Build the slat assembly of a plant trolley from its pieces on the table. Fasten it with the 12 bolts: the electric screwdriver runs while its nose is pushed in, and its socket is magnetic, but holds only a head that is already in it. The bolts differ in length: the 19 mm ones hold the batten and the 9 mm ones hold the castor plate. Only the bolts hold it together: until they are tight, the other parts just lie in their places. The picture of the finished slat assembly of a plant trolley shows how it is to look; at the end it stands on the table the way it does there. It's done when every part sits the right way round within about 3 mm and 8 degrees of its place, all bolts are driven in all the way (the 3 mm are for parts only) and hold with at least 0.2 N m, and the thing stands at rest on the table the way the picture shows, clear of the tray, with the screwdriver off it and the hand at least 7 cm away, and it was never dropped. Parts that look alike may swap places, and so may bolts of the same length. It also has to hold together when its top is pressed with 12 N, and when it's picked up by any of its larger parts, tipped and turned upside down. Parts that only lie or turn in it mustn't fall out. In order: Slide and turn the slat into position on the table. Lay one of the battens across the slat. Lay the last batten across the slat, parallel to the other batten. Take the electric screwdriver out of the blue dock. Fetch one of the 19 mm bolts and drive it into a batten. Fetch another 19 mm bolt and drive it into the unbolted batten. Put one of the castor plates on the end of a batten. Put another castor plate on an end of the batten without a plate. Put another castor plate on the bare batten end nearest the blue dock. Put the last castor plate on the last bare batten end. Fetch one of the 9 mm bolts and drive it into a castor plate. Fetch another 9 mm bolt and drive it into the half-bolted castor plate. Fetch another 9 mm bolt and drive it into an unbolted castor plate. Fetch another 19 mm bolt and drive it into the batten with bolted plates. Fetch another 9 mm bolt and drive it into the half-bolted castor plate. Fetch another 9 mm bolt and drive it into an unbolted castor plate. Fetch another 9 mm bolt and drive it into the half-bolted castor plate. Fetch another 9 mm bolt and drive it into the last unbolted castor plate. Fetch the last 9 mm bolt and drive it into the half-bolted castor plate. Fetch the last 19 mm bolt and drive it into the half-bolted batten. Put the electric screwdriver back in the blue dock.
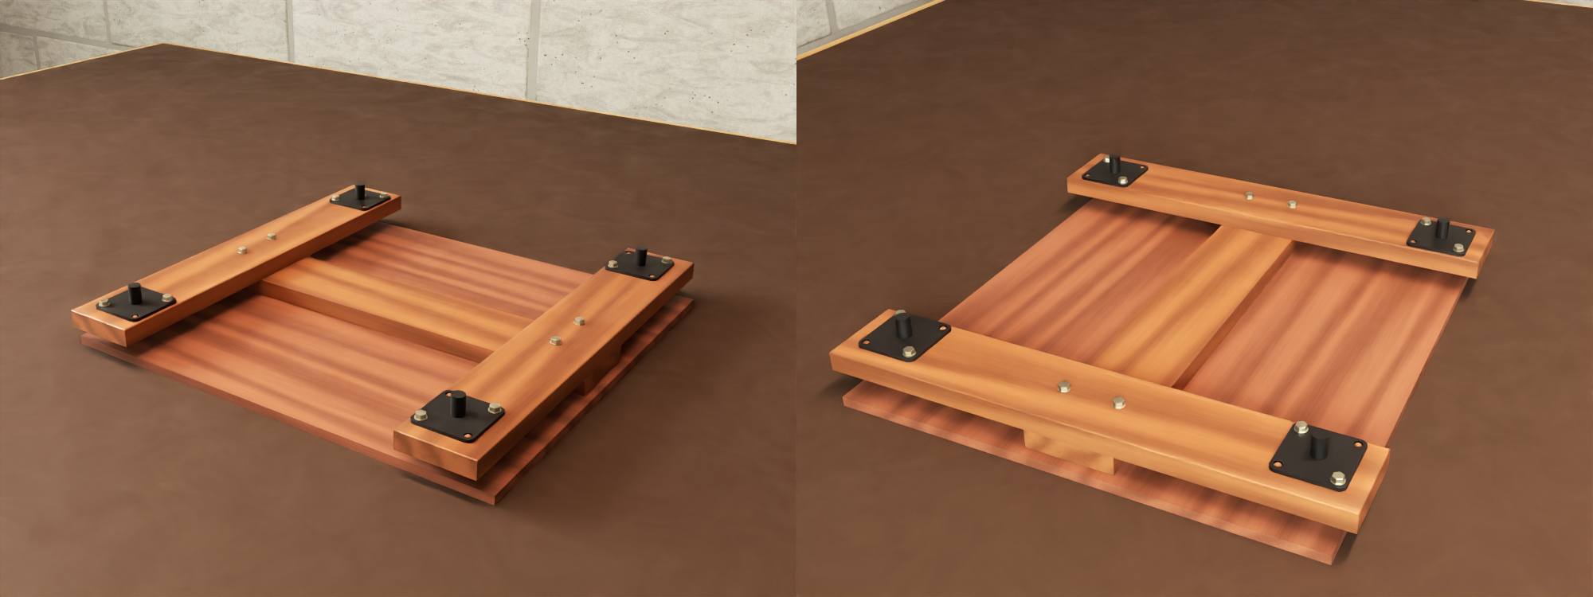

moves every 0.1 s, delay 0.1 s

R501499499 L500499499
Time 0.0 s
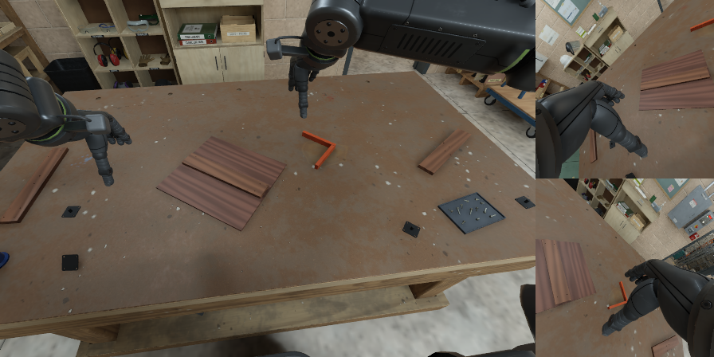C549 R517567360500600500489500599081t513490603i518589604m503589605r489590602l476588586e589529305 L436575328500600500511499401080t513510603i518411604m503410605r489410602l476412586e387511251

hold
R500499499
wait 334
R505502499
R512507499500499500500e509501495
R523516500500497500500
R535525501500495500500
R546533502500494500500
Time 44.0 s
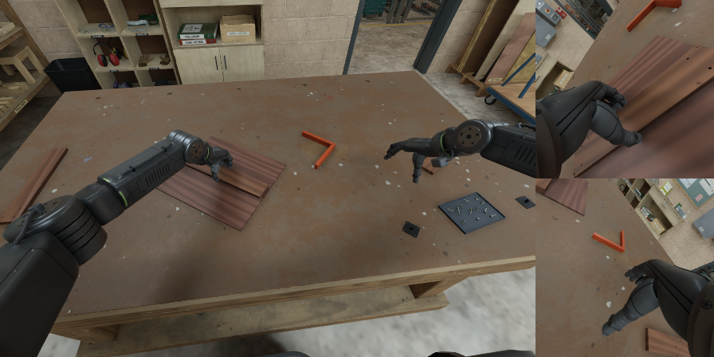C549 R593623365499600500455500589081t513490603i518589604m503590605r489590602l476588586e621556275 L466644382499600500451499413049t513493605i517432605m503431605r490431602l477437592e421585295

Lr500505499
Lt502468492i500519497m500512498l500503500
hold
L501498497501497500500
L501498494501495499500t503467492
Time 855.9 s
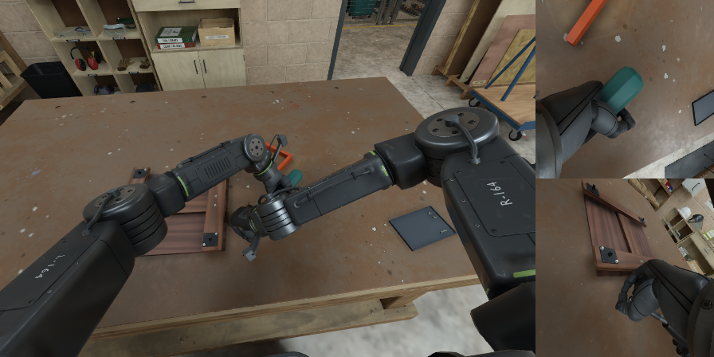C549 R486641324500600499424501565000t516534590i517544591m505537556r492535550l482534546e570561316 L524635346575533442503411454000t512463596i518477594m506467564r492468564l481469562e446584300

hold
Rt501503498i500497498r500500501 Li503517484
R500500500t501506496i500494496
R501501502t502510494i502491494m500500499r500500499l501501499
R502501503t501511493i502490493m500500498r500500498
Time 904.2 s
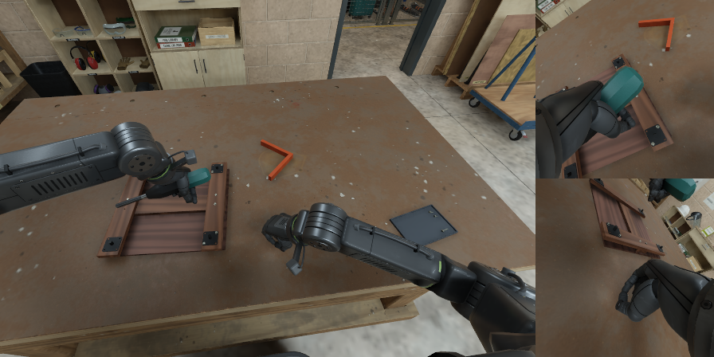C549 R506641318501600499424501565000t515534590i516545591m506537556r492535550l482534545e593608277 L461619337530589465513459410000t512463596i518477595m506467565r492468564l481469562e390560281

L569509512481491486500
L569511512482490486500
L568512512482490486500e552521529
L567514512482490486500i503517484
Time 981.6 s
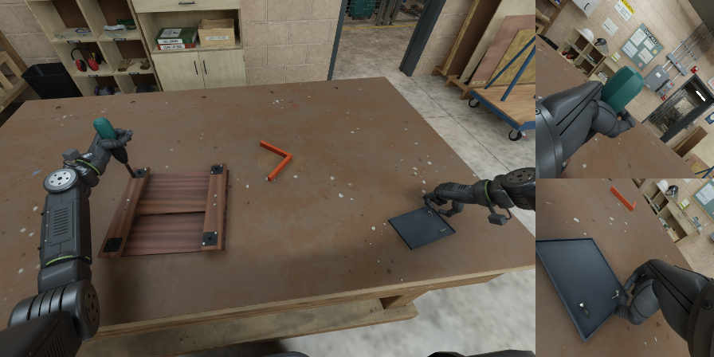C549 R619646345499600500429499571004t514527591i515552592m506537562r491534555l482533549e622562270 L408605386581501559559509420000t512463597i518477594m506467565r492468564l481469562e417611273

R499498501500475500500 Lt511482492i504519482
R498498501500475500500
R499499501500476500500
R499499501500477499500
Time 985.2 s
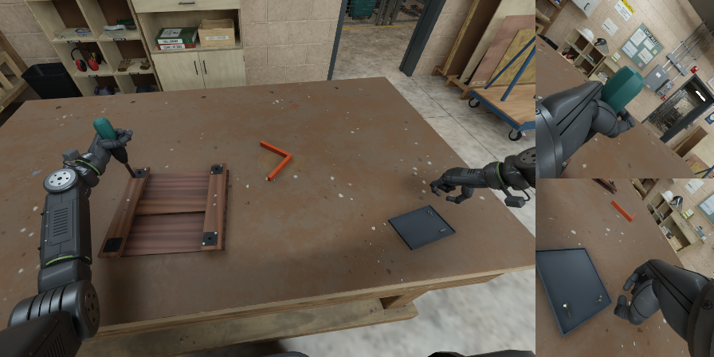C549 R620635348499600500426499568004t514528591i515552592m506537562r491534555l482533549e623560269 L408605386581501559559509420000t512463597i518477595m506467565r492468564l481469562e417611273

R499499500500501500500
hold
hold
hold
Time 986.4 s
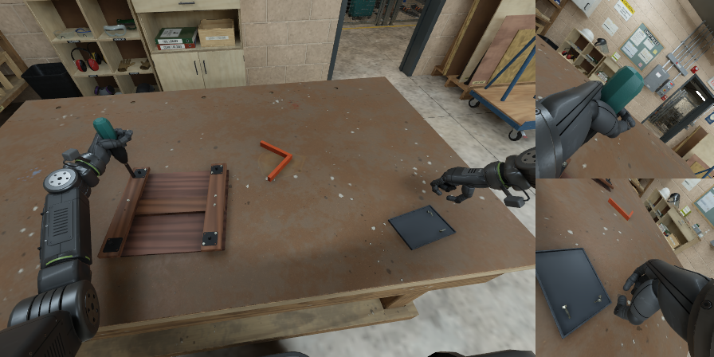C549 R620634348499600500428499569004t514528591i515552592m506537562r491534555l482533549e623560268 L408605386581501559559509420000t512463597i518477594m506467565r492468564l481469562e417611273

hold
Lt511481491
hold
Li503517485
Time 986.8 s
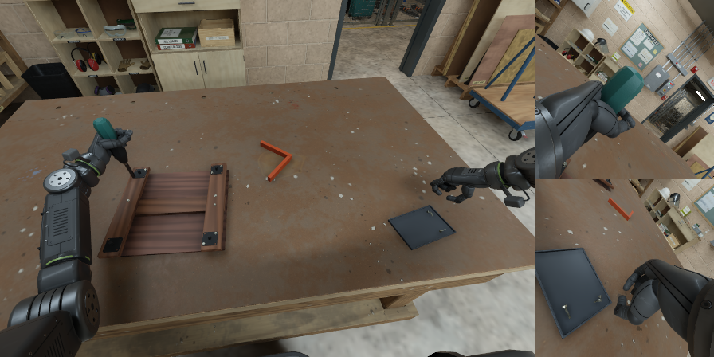C549 R620634348499600500428499569004t514528591i515552592m506537562r491534555l482533549e623560268 L408605386581501559559509420000t512463597i518477594m506467565r492468564l481469562e417611273

hold
hold
Lt511482492i504519482
hold
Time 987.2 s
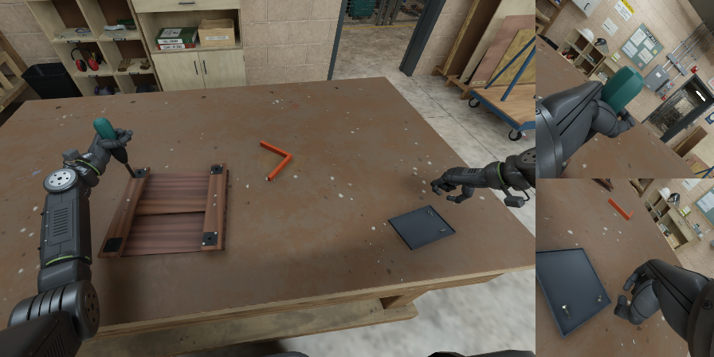C549 R620634348499600500428499569004t514528591i515552592m506537562r491534555l482533549e623560268 L408605386581501559559509420000t511462596i518476596m506467565r492468564l481469562e417611273

hold
hold
hold
hold
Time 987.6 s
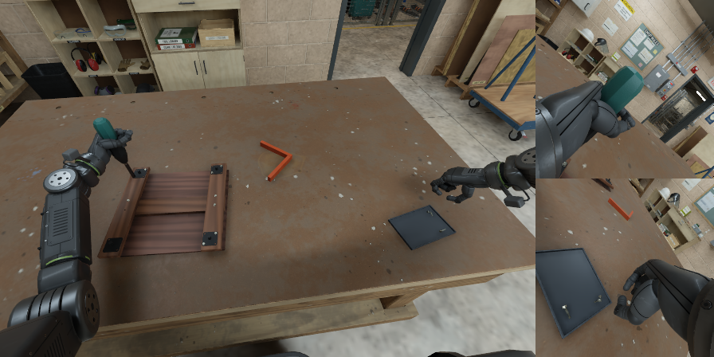C549 R620634348499600500428499569004t514528591i515552592m506537562r491534555l482533549e623560268 L408605386581501559559509420000t511463597i518477595m506467565r492468564l481469562e417611273

Li504518483
hold
hold
hold
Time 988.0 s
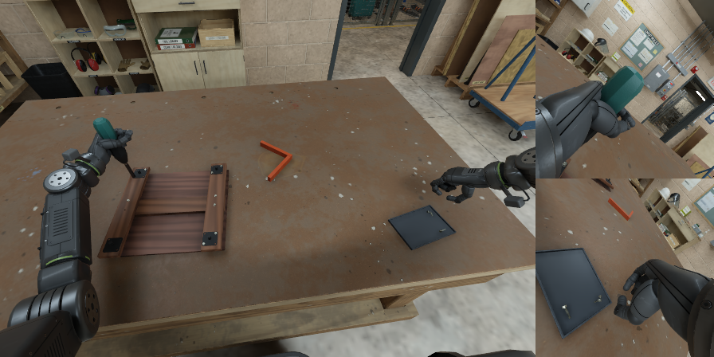C549 R620634348499600500428499569004t514528591i515552592m506537562r491534555l482533549e623560268 L408605386581501559559509420000t512463597i518477595m506467565r492468564l481469562e417611273

R499500499500501500500t500505500i500495500
R499502498500504500500
R500504497500509500500i501495500
R500507497500515500500t500503500i501494499
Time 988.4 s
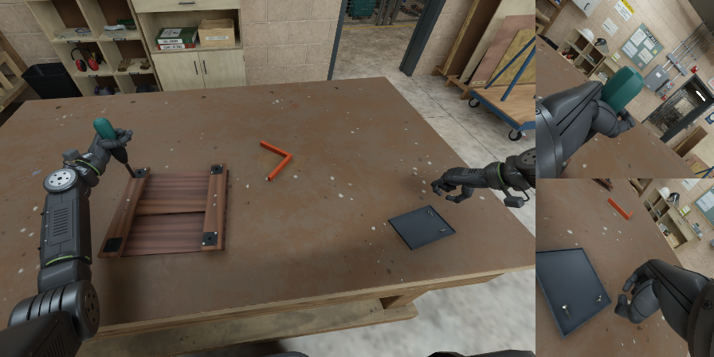C549 R620635348499600500429499570000t514531591i515548592m506537562r491534555l482533549e623560268 L408605386581501559559509420000t512463597i518477595m506467565r492468564l481469562e417611273

R501511497500520500500t500503500
R501516497500523500500t500503500 Li504517484
R501520497500524500500t500504500
R501523497500523500500t500501499i500498499
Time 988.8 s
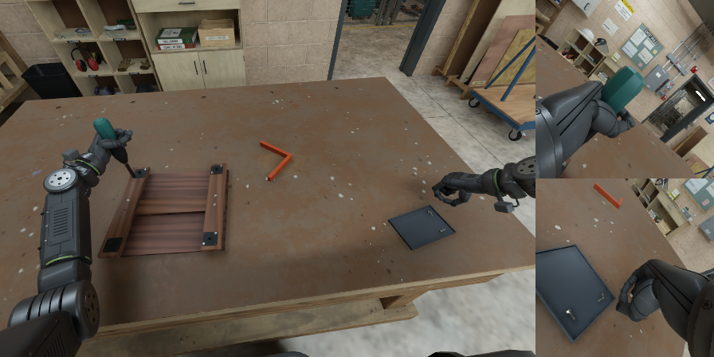C549 R620638347499600500443500582000t514533591i516544592m506537562r491534555l482533549e624559265 L408605386581501559559509420000t512463597i518477594m506467565r492468564l481469562e417611273

R501523497500520500500m500500499r500500499l501500499
R500519497500515500500t500501499i500497499m500500498r500500498
R500516498500509499500t501502499l500500498
R499513499500505499500r500500498l500500499
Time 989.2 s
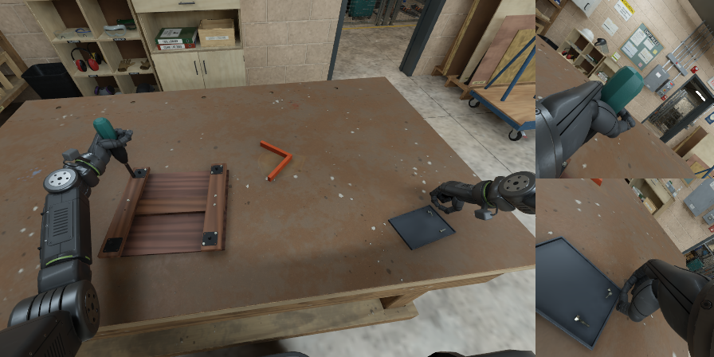C549 R621645346499600500463500593000t514534591i516543592m506537561r491534554l482533549e624560264 L408605386581501559559509420000t512463597i518477594m506467565r492468564l481469562e417611273

R499511499m500500499l500500499 Lt511481491
R498510499
R496508499 Li503517485
R493505498t500502499
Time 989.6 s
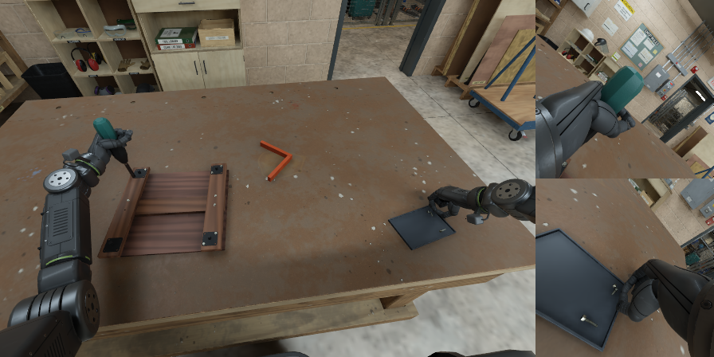C549 R621650346500600500467500594000t515534591i516543592m506537559r491534553l482533548e624562266 L408605386581501559559509420000t512463597i518477594m506467565r492468564l481469562e417611273

R492501497
R491498497 Lt511482492i504519482
R493491498t500501499i500499499
R498482500t500499499i500502499m500500501r500500501l500500501
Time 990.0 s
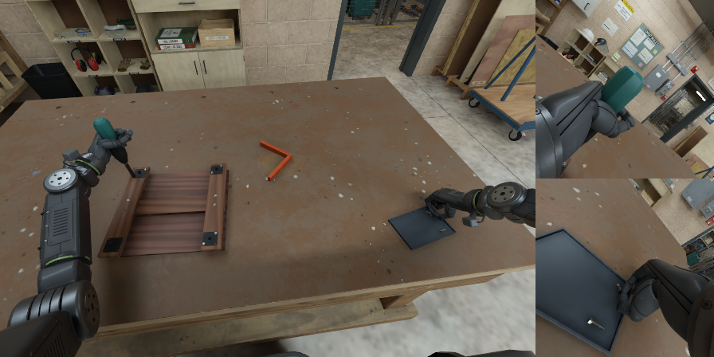C549 R619651345500600500467500594000t514534591i516543592m506537559r492534553l482533547e624562266 L408605386581501559559509420000t511462597i518476595m506467565r492468564l481469562e417611273

R503475501t500495500i499507500m499500502r500500502
R506473502t500494500i499508500l500499502
R506477502m500500502r500500502l500500501
Rl500500501 Li504518483
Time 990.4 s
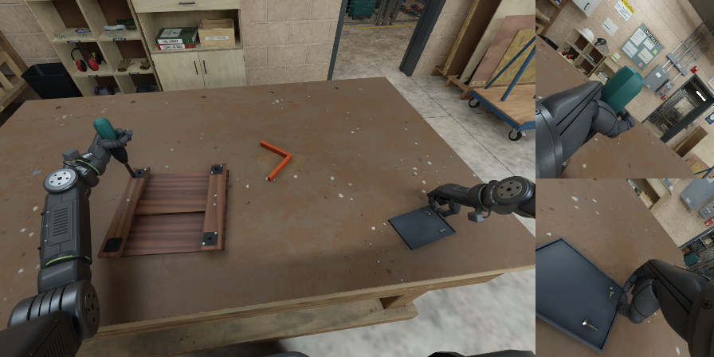C549 R620645346500600500467500594000t514530590i515548592m505537561r492534554l482533549e625560263 L408605386581501559559509420000t512463597i518477595m506467565r492468564l481469562e417611273

Rm500500501
R500497500
hold
hold
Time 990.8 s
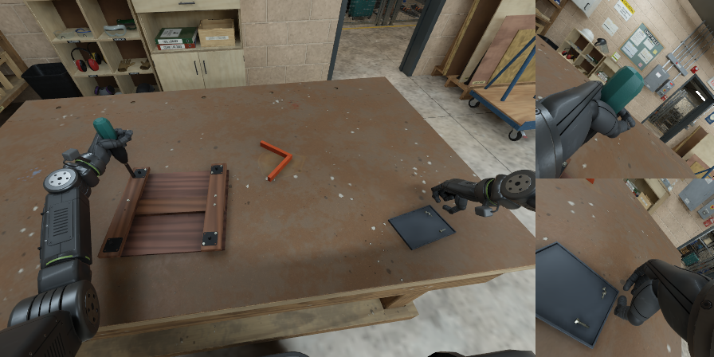C549 R621641346500600500467500594004t514527590i515551592m505537562r492534555l482533549e625559262 L408605386581501559559509420000t512463597i518477595m506467565r492468564l481469562e417611273

hold
hold
hold
hold
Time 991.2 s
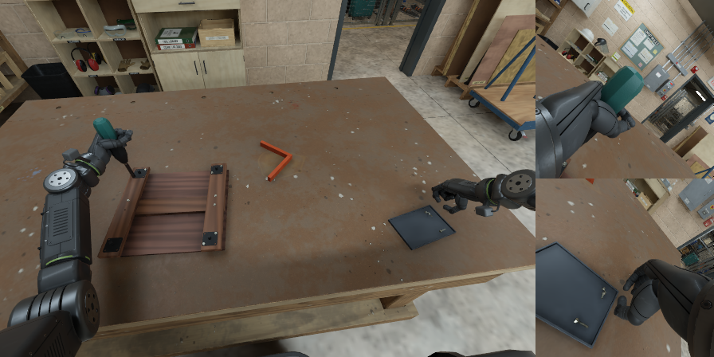C549 R621641346500600500467500594004t514527591i515551592m505537562r492534555l482533549e625559262 L408605386581501559559509420000t512463597i518477594m506467565r492468564l481469562e417611273

Li504517484
hold
hold
hold
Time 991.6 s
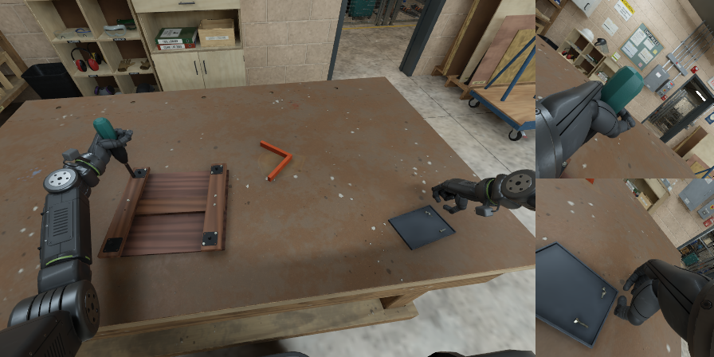C549 R621641346500600500467500594004t514527591i515551592m505537562r492534555l482533549e625559262 L408605386581501559559509420000t512463597i518477594m506467565r492468564l481469562e417611273

hold
hold
hold
Lt511481491
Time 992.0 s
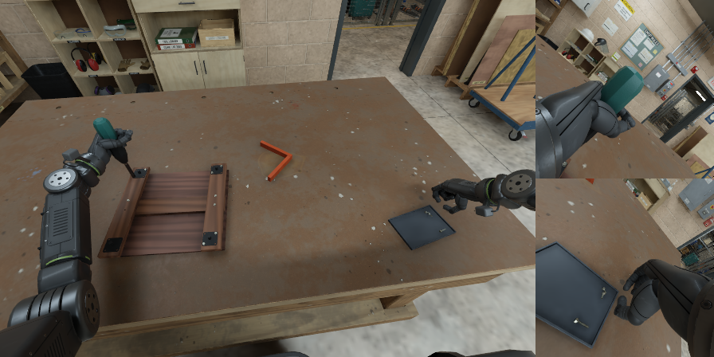C549 R621641346500600500467500594004t514527591i515551592m505537562r492534555l482533549e625559262 L408605386581501559559509420000t512463597i518477594m506467565r492468564l481469562e417611273

hold
Li503517485
hold
hold
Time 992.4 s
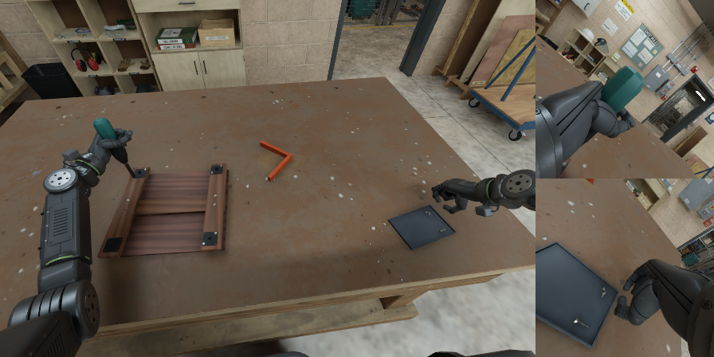C549 R621641346500600500467500594004t514527591i515551592m505537562r492534555l482533549e625559262 L408605386581501559559509420000t512463597i518477594m506467565r492468564l481469562e417611273

Lt511482492i504519482
hold
hold
hold
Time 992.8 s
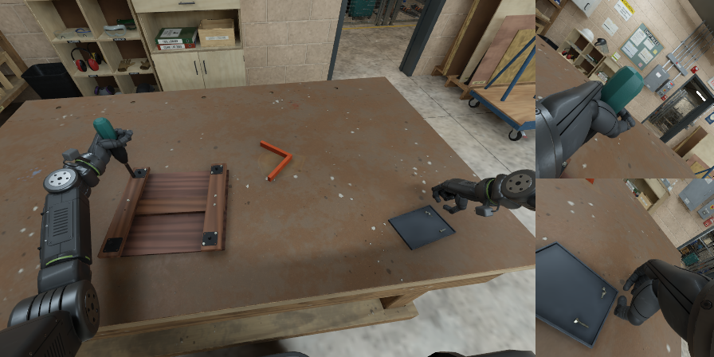C549 R621641346500600500467500594004t514527591i515551592m505537562r492534555l482533549e625559262 L408605386581501559559509420000t511463597i518477595m506467565r492468564l481469562e417611273

hold
hold
Li504518483
hold
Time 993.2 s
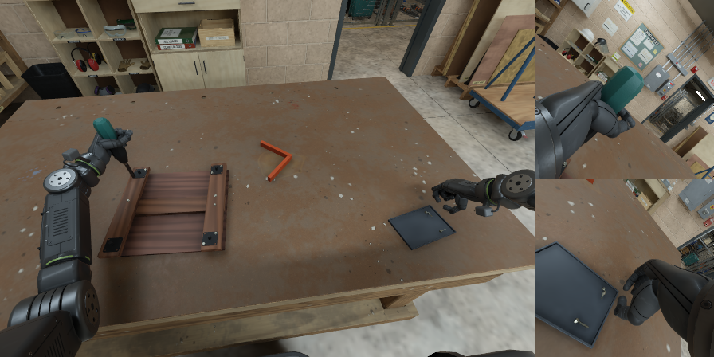C549 R621641346500600500467500594004t514527591i515551592m505537562r492534555l482533549e625559262 L408605386581501559559509420000t512463597i518477595m506467565r492468564l481469562e417611273

hold
hold
hold
hold
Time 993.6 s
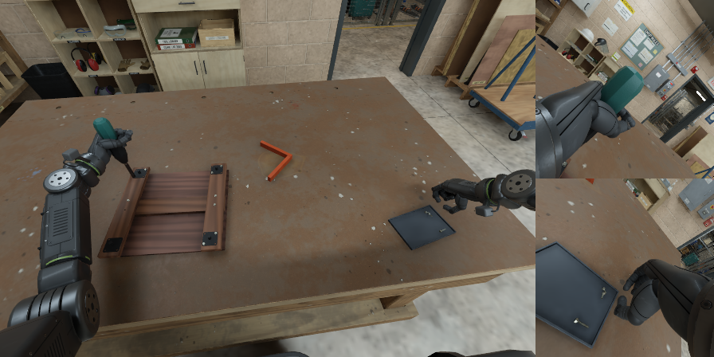C549 R621641346500600500467500594004t514527591i515551592m505537562r492534555l482533549e625559262 L408605386581501559559509420000t512463597i518477595m506467565r492468564l481469562e417611273

hold
R499499499500501500500t500504500i500496500
R498499499500504500500t500506500i500495500
R498499499500509500500 Li504517484
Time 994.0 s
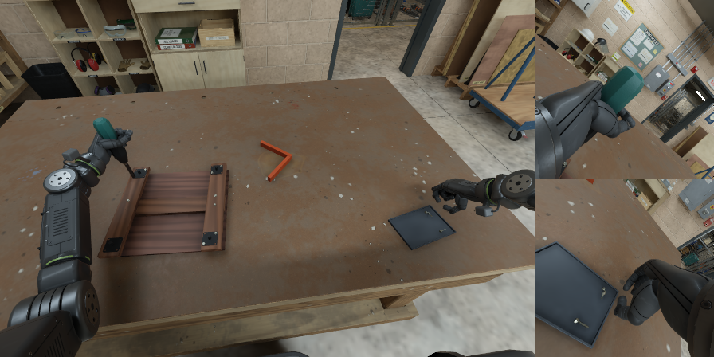C549 R621641346500600500467500594004t514528591i515551592m505537562r492534555l482533549e625559262 L408605386581501559559509420000t512463597i518477594m506467565r492468564l481469562e417611273

R496498500500514500500i501495500
R496498500500519500500t501503500i501495500
R495497501500522500500t500503500
R495497500500524500500t500504500
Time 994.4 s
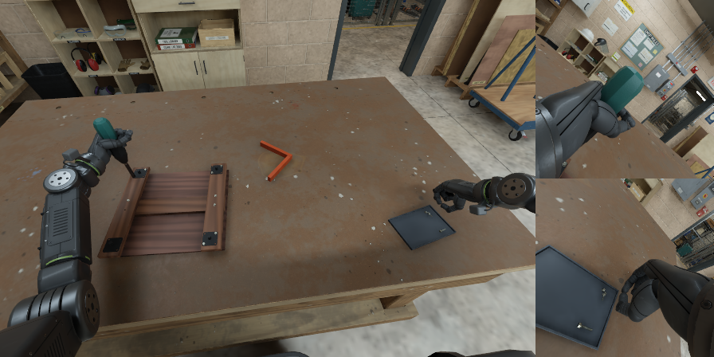C549 R621641346499600499479500598000t514533591i516545592m505536562r492534555l482533549e626558260 L408605386581501559559509420000t512463597i518477594m506467565r492468564l481469562e417611273

R494498501501526500500t500501499i500498499
R495499501501526500500t500501499i500497498m500500499r500500499l501500499
R495499502501527500500m500500498r500500498 Lt511481491
R495500502501527499500t501502499l500500498
